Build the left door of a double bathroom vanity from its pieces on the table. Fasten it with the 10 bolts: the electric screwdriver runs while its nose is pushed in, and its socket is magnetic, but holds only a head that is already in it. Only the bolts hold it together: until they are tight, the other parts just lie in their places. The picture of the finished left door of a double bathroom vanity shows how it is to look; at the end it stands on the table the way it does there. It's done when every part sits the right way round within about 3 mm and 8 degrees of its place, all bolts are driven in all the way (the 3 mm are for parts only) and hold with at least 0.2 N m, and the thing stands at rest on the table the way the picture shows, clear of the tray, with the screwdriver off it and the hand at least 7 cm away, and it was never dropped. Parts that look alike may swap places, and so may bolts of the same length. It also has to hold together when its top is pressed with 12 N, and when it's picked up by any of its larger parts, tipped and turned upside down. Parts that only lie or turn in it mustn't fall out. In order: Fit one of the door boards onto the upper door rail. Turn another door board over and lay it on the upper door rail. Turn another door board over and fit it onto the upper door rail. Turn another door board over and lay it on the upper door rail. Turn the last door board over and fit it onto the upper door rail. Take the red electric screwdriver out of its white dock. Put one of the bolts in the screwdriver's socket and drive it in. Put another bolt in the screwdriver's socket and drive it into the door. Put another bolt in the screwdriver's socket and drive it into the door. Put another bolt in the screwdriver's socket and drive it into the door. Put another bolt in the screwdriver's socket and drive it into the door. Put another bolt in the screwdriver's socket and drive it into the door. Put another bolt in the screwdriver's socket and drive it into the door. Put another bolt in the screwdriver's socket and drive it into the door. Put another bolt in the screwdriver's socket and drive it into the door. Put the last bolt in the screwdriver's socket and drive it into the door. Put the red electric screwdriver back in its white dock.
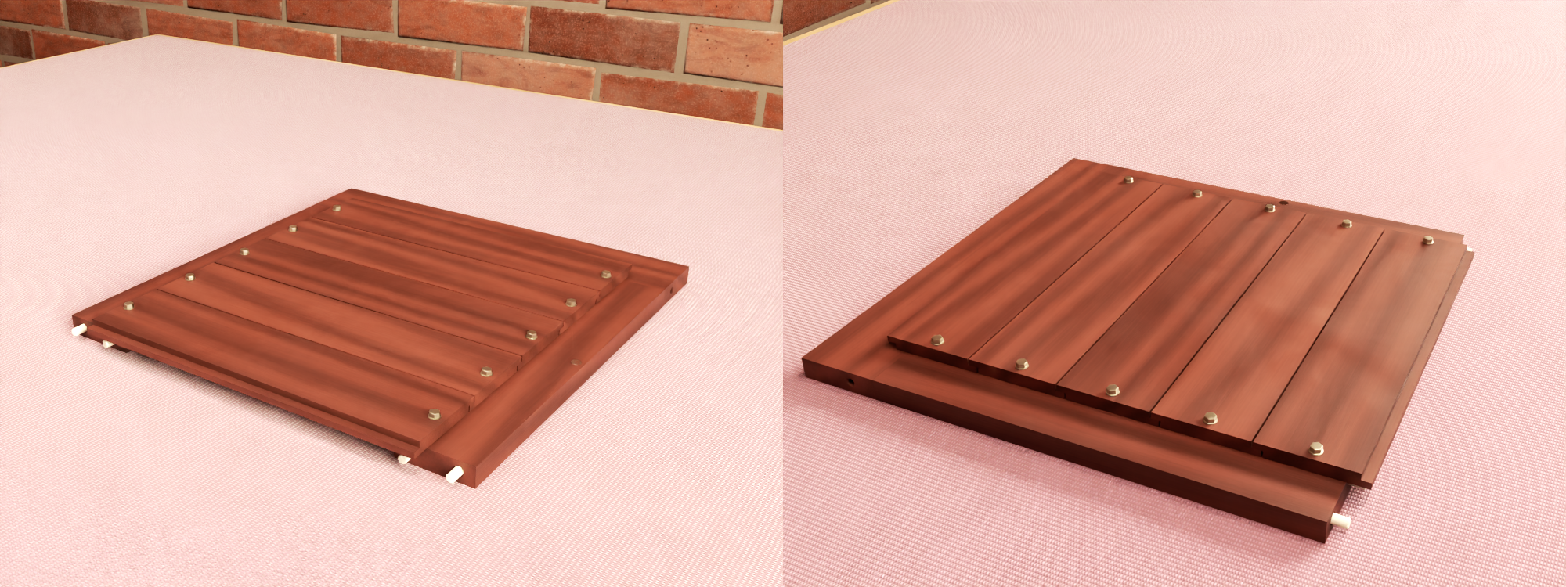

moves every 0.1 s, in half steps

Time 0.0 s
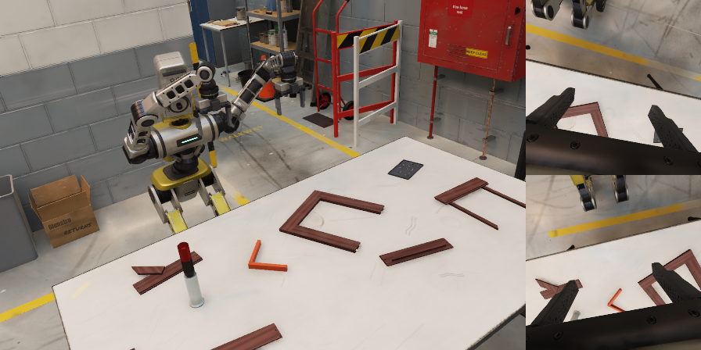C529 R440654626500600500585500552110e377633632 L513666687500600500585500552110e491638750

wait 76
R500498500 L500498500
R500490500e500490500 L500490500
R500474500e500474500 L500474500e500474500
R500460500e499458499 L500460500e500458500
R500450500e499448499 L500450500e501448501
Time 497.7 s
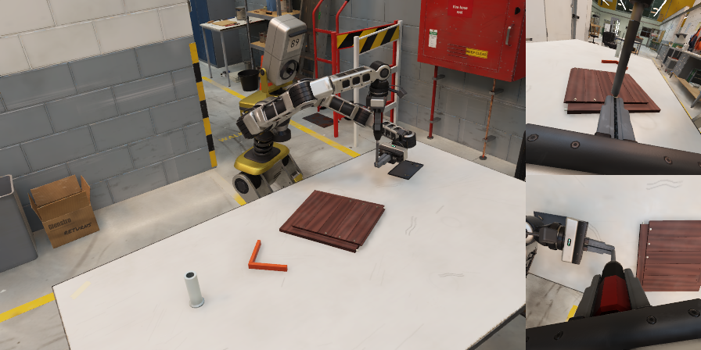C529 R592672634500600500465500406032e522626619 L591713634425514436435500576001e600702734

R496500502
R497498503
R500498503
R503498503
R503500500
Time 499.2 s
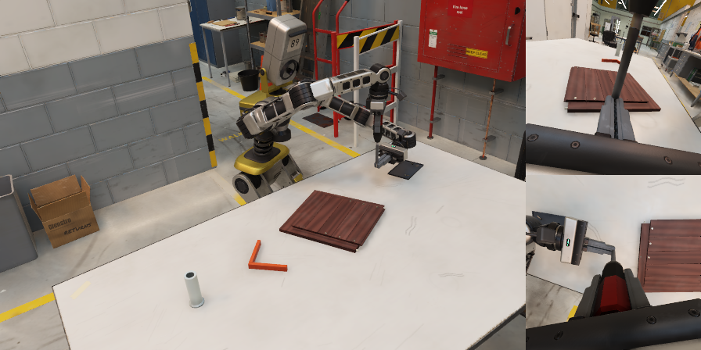C529 R592674635499600500465500406032e522627618 L591713634425515436435500576001e600702734

R499496501
R499492501
hold
hold
hold
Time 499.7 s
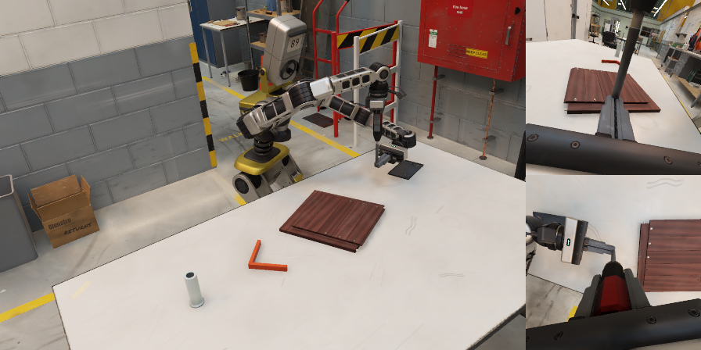C529 R592673635500600500465500406032e522627618 L591713634425514436435500576001e600702734

hold
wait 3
L500500500499500501500
L500500500499500501514
L499500499500500500511
hold
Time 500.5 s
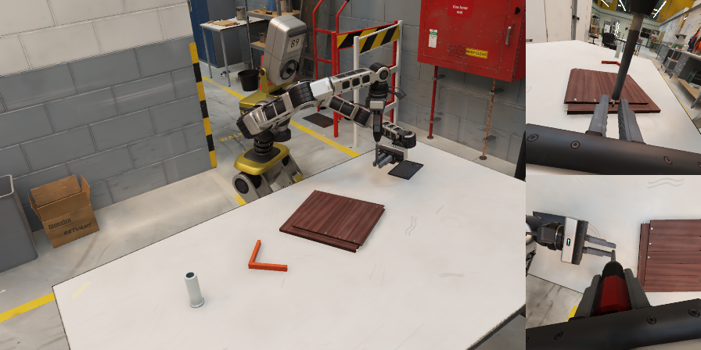C529 R592674635500600500465500406032e522627618 L591713634425514436435500576015e600702734

L499502501
hold
R499496499 L503502503
R497498497 L507500507
R483504492 L519502515503500494500
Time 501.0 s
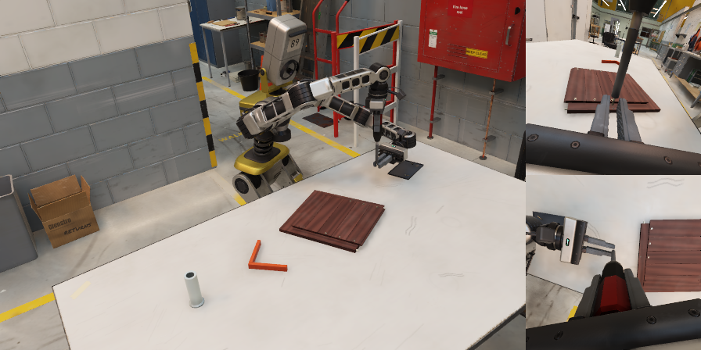C529 R592674634500600500465500406032e522627618 L592713635425514436435500576012e600702734

R463510487e465486470 L533504523508502486500
R437520479 L547508534514504474500
R417528474 L558514547518504461500
R407534469 L568522554523506453500
R404538467 L573526556527508446500
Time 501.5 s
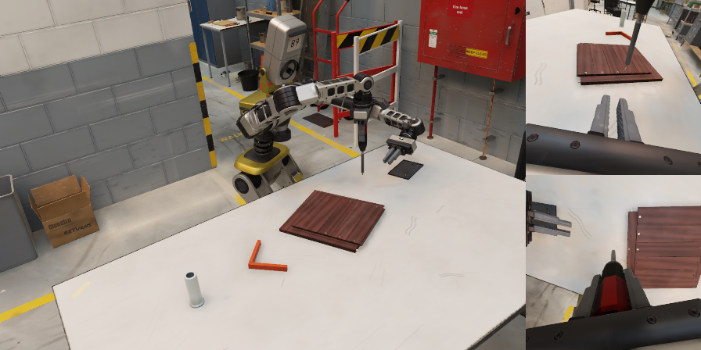C529 R574680629500600500465500406032e506625604 L606716645431543442439508579012e605692738

R406540468 L576528559530510443500
R409540471 L578530561531512444500
R426536476e433512469 L579532562533512446500e513448504
R446534481 L579534562533514446500
R466530489 L581534563533514448500
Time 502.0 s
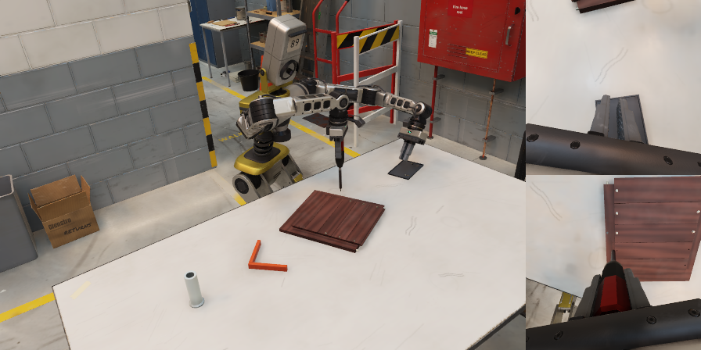C529 R552692621500600500465500406032e486628593 L627725662461586468454512588012e610678740

R484528496 L582534562534516450488
R496520499 L576530556533514454500
R499510499 L566526547530512460500
L547518534522510471500
L529512522514508483500
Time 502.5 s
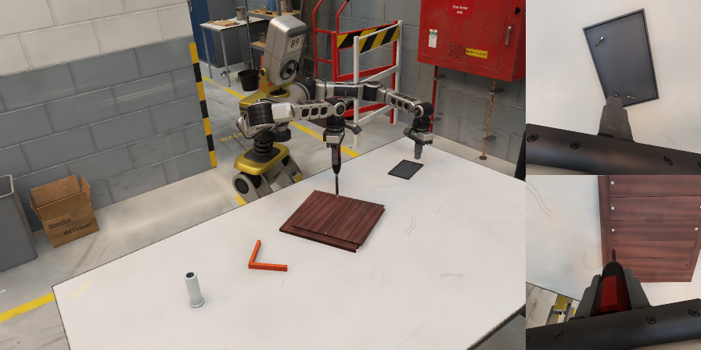C529 R550697621500600500465500406032e485631592 L646732675496600496469502595000e610673738

R501498501 L516506512507504490500
hold
hold
hold
hold
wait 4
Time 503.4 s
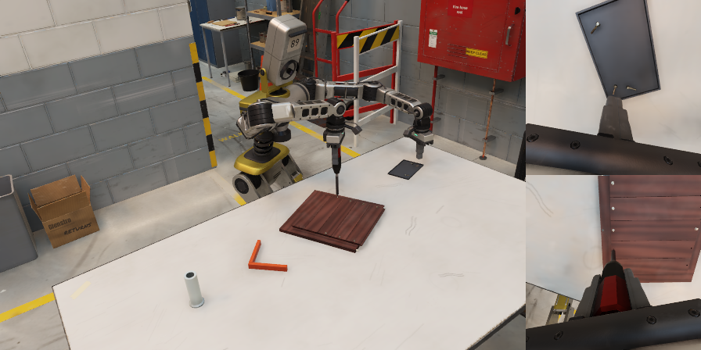C529 R550697621500600500465500406032e485631592 L648733677500600499470501596000e610673738

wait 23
R500500500 L499502501
R501504496 L499510501
R501506496 L499520501
R497504500 L500526500
L500528500
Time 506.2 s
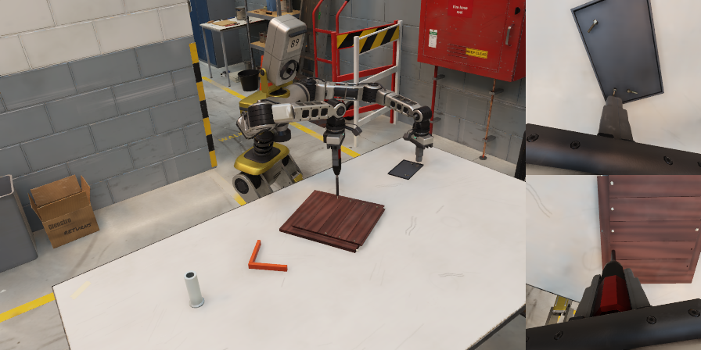C529 R550698620500600500465500406032e485631591 L648737677500600499470501596000e610675738

R501500501 L500522500
R506502500 L501514501
R501502499 L501512501
L501510501
R499502501 L500506500
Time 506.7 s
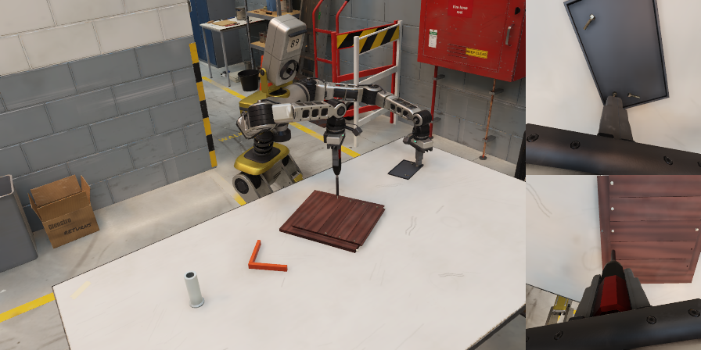C529 R550698620500600500465500406032e485631591 L648741677500600499470501596000e610677738

R502500504 L499504499
R503500500 L496504499
R501500496 L493502499
R497498497 L489500497
R497498503 L486500497
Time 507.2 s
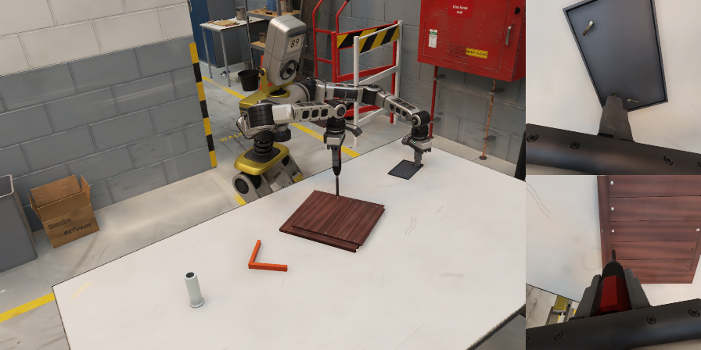C529 R550698620500600501465501406032e485631591 L646741677500600499470501596000e610677738

R501498501 L484502496
L487502496
R500500497 L490502496
R497500497 L493500496
R500500500 L496496499
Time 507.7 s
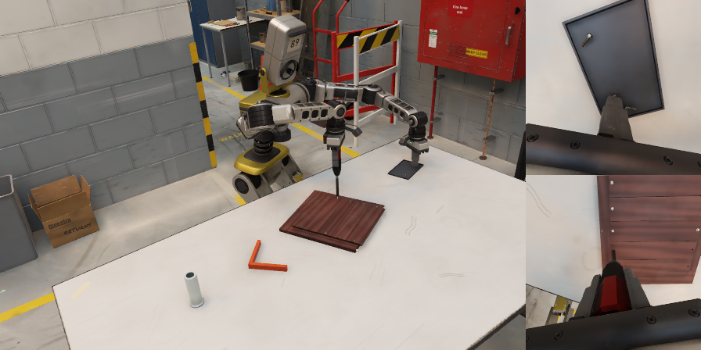C529 R550698620500600501465501406032e485632591 L644741676500600500470501596000e610677739

R501500501 L500488500
L504472501
L503462503
L501466501
L499476501
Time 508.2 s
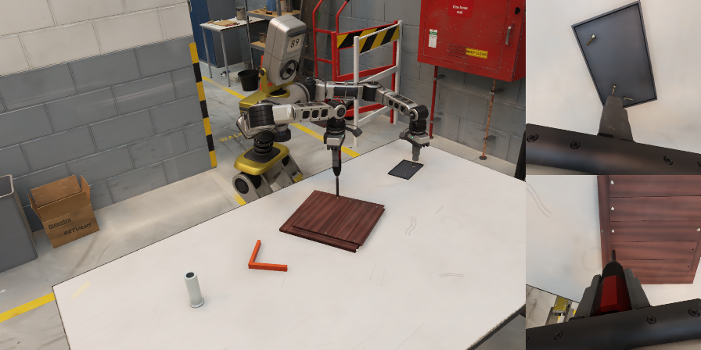C529 R550699620500600501465500406032e485632591 L644734676500600499470501596000e610674740

hold
L500496500
hold
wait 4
L500500500500500500514
R501500501 L500500500501500499508
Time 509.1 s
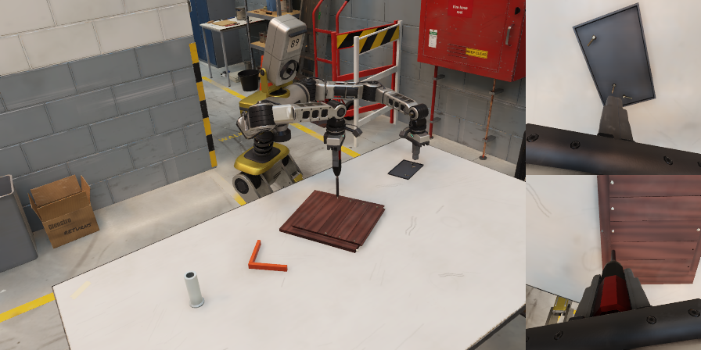C529 R550699620500600501465500406032e485632591 L644733676500600499470501596000e610673740

R501502501
R499502499 L499500499
L500500500501500499500
R499500501
L500500500500500497500
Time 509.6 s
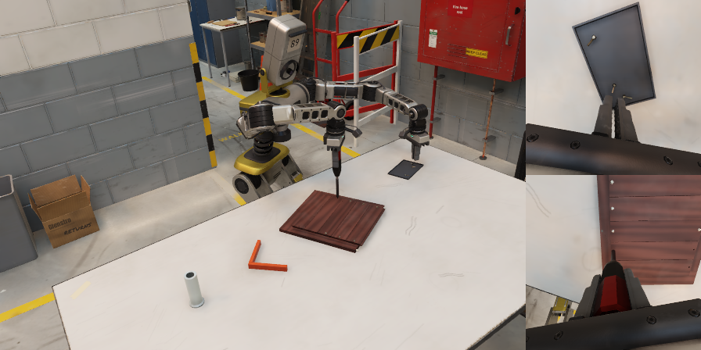C529 R550699620500600501465501406032e485632591 L644733676501600501471500596006e610673740

R500498503
R501498501
R503498500
R503498497
R500498497
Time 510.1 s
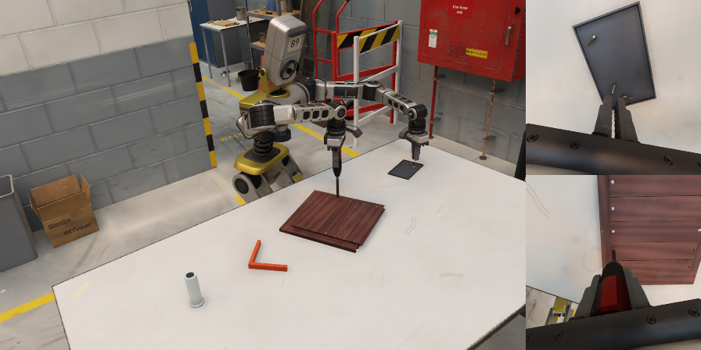C529 R551700620500600500465500406032e486632591 L644733676502600500470500596006e610673740

R496498499
R496498502
R497498503
R500498503
R503500503
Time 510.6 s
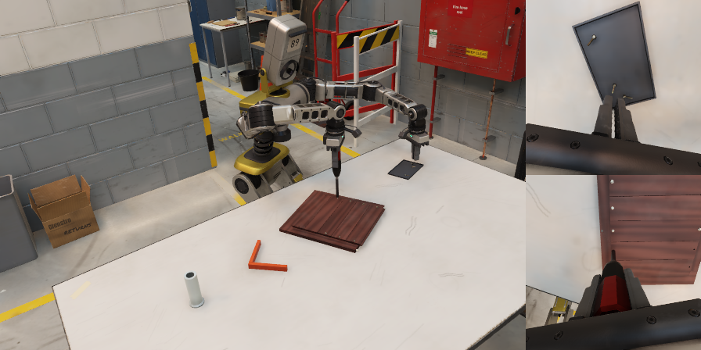C529 R550700621500600500465500406032e485632591 L644733676502600500470500596006e610673740

R503500500
R503498497
R500498497
R497500497
R497502500
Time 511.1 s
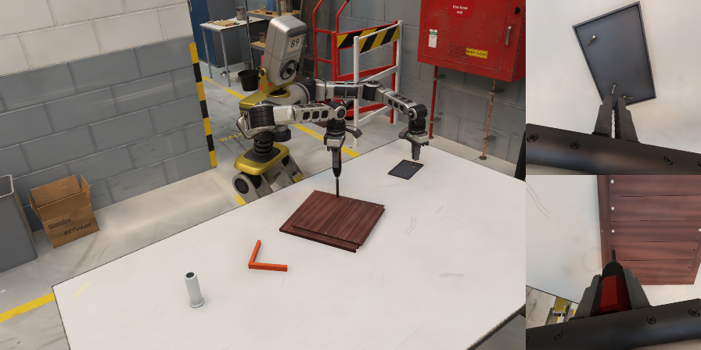C529 R550700620500600501465501406032e485632591 L644733676502600500470500596006e610673740

R499502501
hold
hold
R500502500
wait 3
R500506500
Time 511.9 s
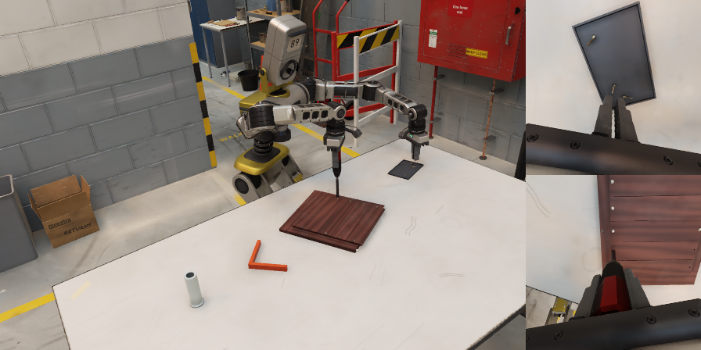C529 R550700620500600500465500406032e485632591 L644733676502600500470500596006e610673740

R500514500
R500514500
hold
hold
R500510497
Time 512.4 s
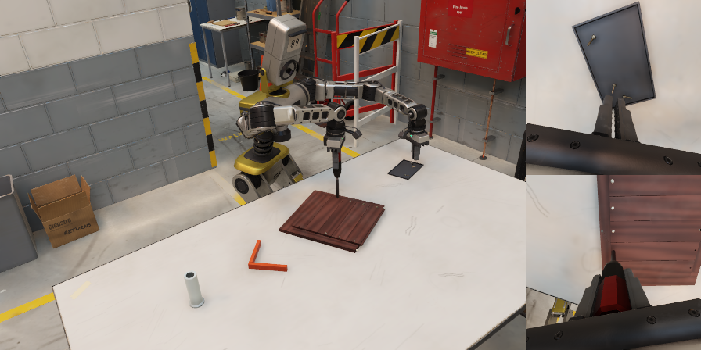C529 R550701621500600500465500406032e486633591 L644733676502600500470500596006e610673740

hold
R500510500
hold
hold
hold
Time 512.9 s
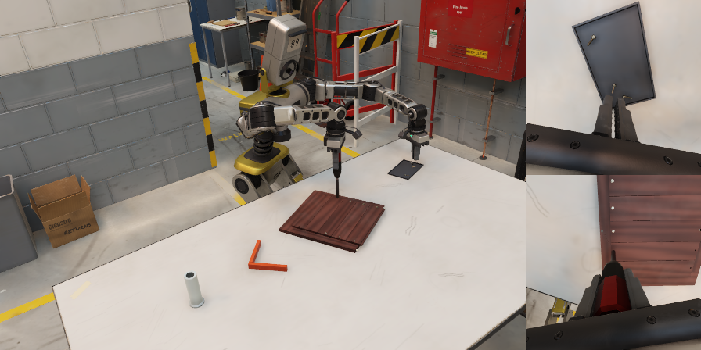C529 R550701621500600500465500406032e486633591 L644733676502600500470500596006e610673740

hold
hold
hold
hold
R500510500
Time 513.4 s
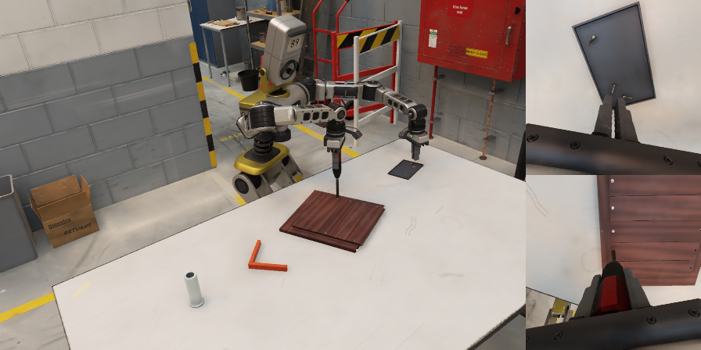C529 R550701621500600500465500406032e486633591 L644733676502600500470500596006e610673740

hold
hold
hold
hold
hold
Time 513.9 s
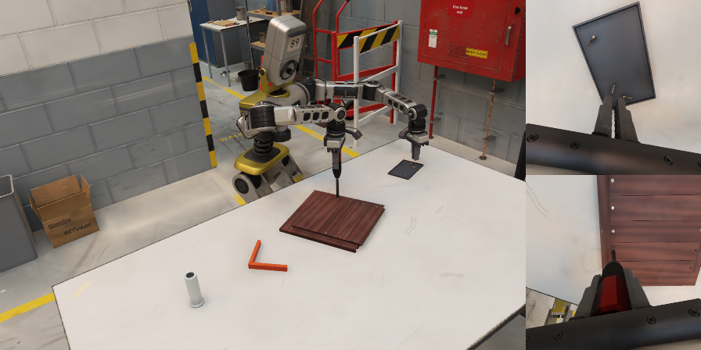C529 R550701621500600500465500406032e486633591 L644733676502600500470500596006e610673740

R500510497
hold
hold
hold
hold
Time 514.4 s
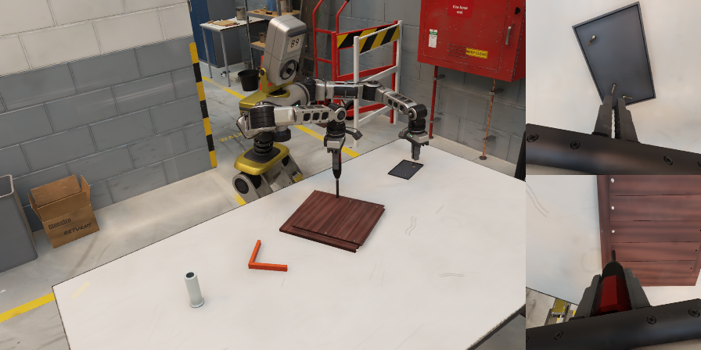C529 R550702620500600500465500406032e486633591 L644733676502600500470500596006e610673740

R499510499
hold
R500510500
hold
hold
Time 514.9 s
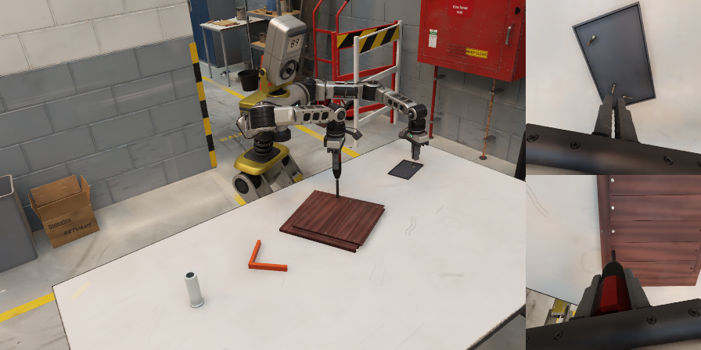C529 R550702621500600500465500406032e486633591 L644733676502600500470500596006e610673740

hold
hold
hold
R500510500
hold
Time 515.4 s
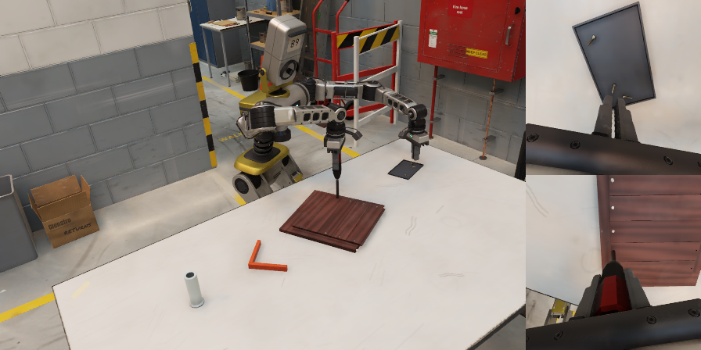C529 R550702621500600500465500406032e486633591 L644733676502600500470500596006e610673740

hold
hold
hold
hold
hold
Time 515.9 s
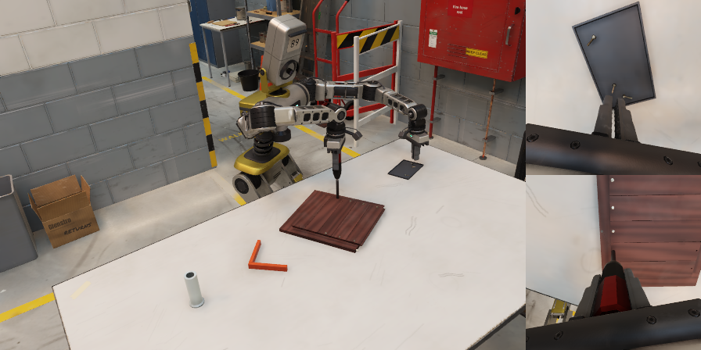C529 R550702621500600500465500406032e486633591 L644733676502600500470500596006e610673740

hold
hold
R499508499
hold
hold
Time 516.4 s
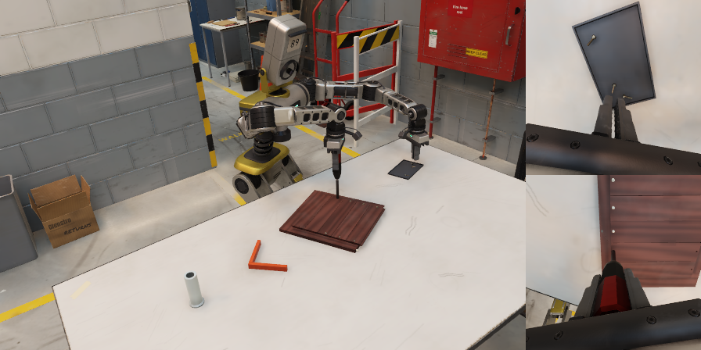C529 R550702621500600500466500406032e486633591 L644733676502600500470500596006e610673740

hold
hold
R501502499
R500496500
R499496499
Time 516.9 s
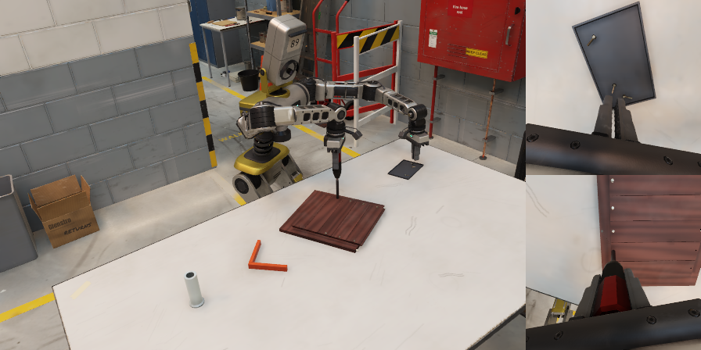C529 R550701621500600500465500406032e486633591 L644733676502600500470500596006e610673740

R499498499
hold
R500500500
hold
hold
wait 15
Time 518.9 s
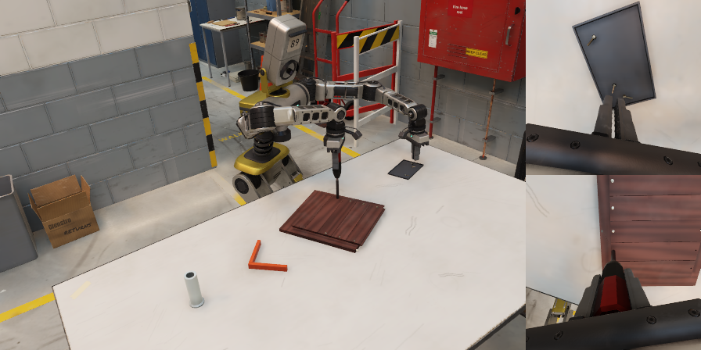C529 R550701620500600500465500406032e486633591 L644733676502600500470500596006e610673740

hold
hold
hold
R500500500500496500500e502494504 L500506500
R500500500500492500500 L500514500
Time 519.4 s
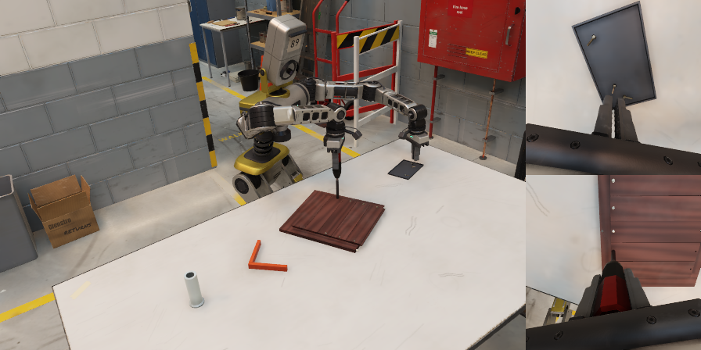C529 R550701620500600500467500406032e486632591 L644734676502600500470500596006e610673740

R500498500500492500500 L501524499
R500492500 L501532499
R501490499 L500532500
R501488499 L500522503
L501514501
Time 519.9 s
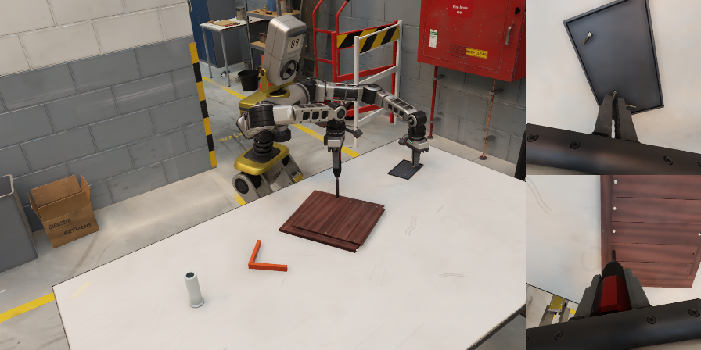C529 R550700620500600501469501405032e485632591 L644741676502600500470500596006e610676739

L500512500
L499508499
L500506500
hold
hold
L500502500500500500494
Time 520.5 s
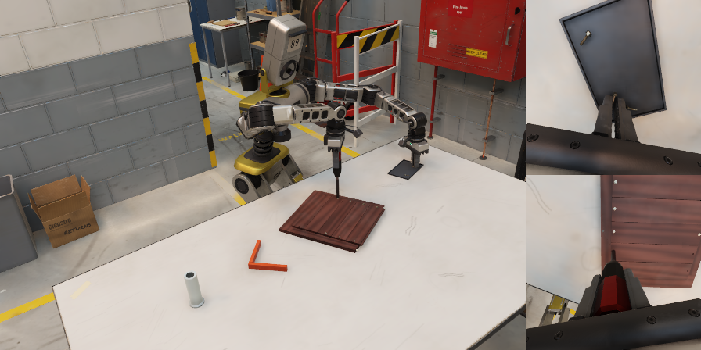C529 R550700620500600501469501405032e485632591 L644742676502600500470500596006e610677739

hold
hold
hold
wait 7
L500500500
R500492500 L500496500
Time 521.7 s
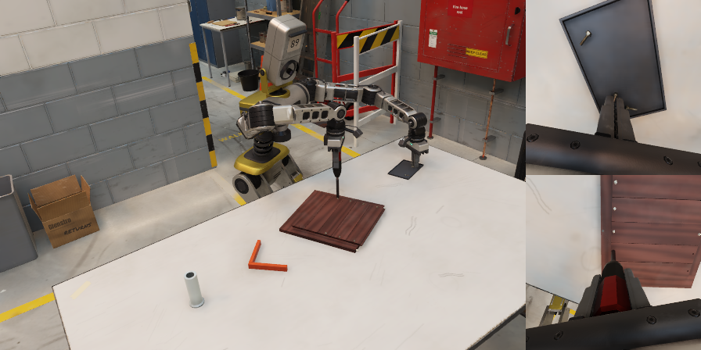C529 R550700620500600501469501405032e485632591 L644742676502600501470500596001e610677739

R500484500 L500492500
R506468500 L493480496497498503500
R511452500 L484470490493498507500
R524436495500502500500 L470460477486494517500
R538426489 L452452460478490529500
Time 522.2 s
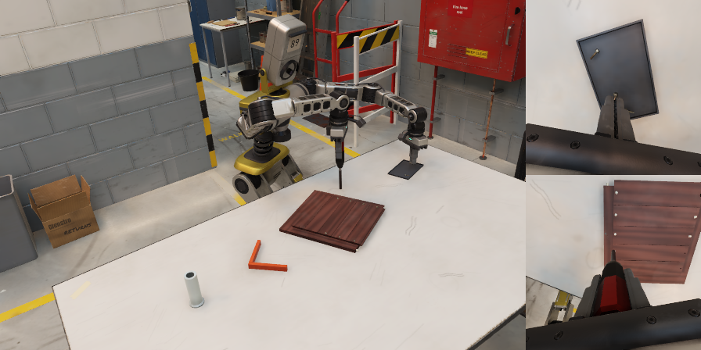C529 R554688619500600501468501405032e486629593 L639735672493599493467505594001e610676740

R551420488499504501500 L435450446471486542500
R555416489 L422454439466484550500
R555424492499504499500e542472534 L417458434462484555500
R549436492 L415460433463484556500
R537454494 L417464434464486557500
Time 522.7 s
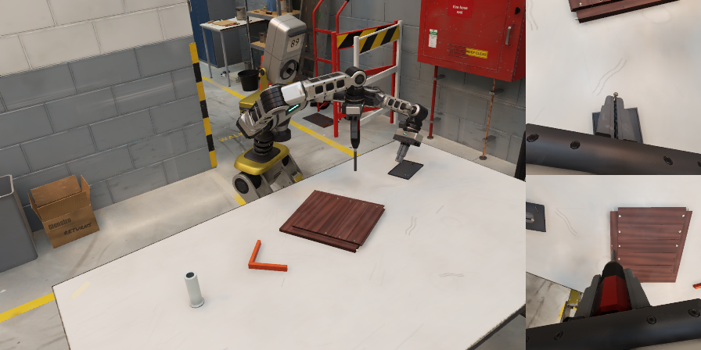C529 R568668616500600500466500406032e497622601 L617723655452578459449513585001e609681741

R521472495500502500500 L419468434466488559500
R510486498 L422472434467490560500
R503494500 L422474437469490559500
L429476444473492554500
L440478453476494549500
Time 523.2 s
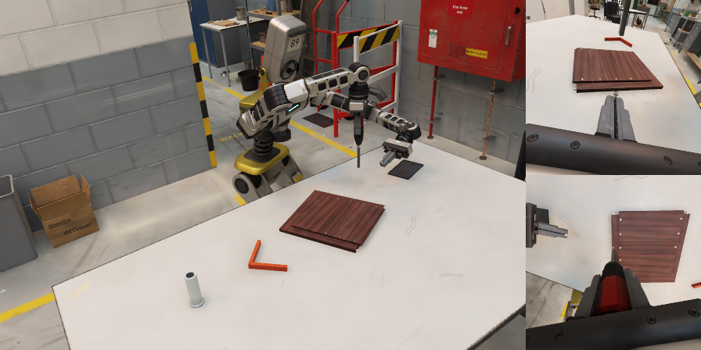C529 R570666616500600500465500406032e500622603 L597715638427529438437504577001e604696737

L455484466482496536500e480534483
L473492479488498521500
L487496490493500510500
R500498500
hold
hold
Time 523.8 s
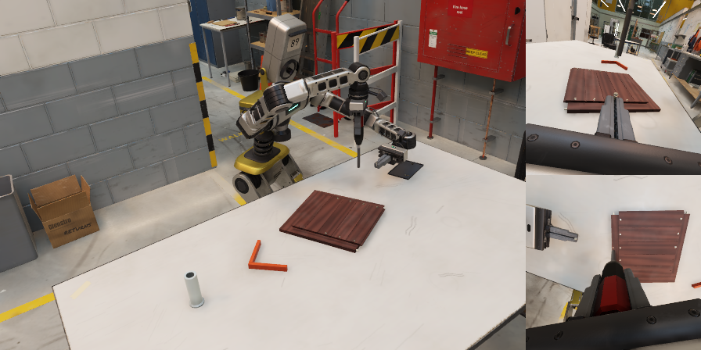C529 R570666616500600500465500406032e500621603 L591714634424513436435500576001e600702734

hold
hold
R503498503
R510498510
R525498524
R542496537
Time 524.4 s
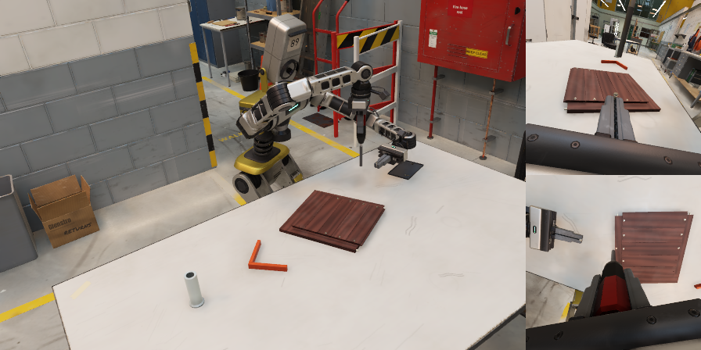C529 R574666619500600500465500406032e503621605 L591714634424514436435500576001e600702734

R553498546
R559504551
R556510551
R551514546
R539516535
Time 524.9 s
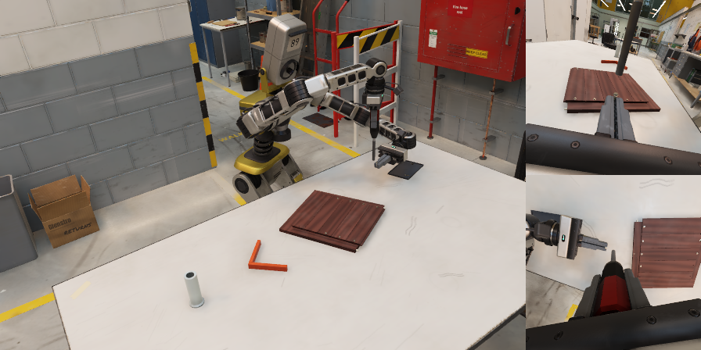C529 R589668632500600500465500406032e518624616 L591714635424513436435500576001e600702734

R526516522
R516512512
R506508506
R501504501
L499498499
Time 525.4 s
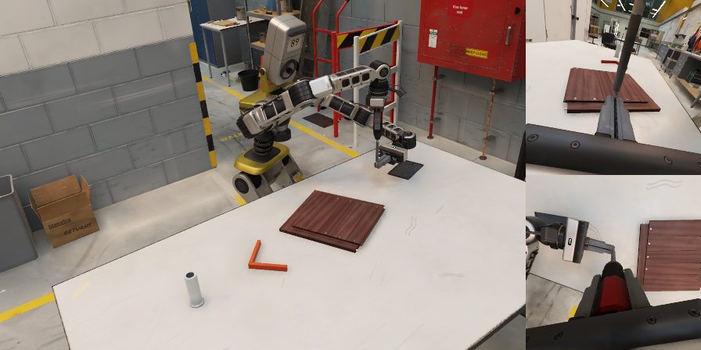C529 R592671634500600500465500406032e522626619 L591714634424513436435500576001e600702734

hold
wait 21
R499500499
R499504499
R499506499
R497504500
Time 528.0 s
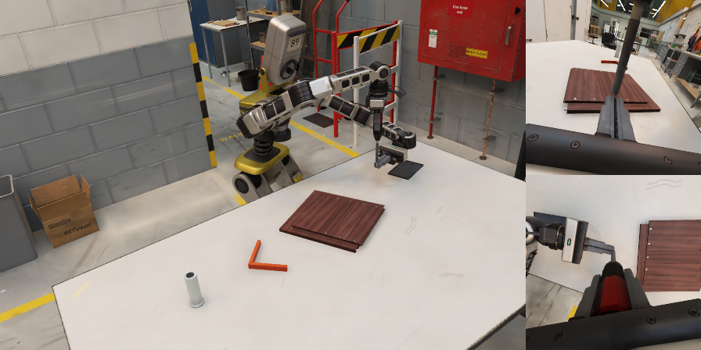C529 R592672634500600500465500406032e522626618 L591713634424513436435500576001e600701734

R497500503
R499500504
R502500504
R503500503
R503500500
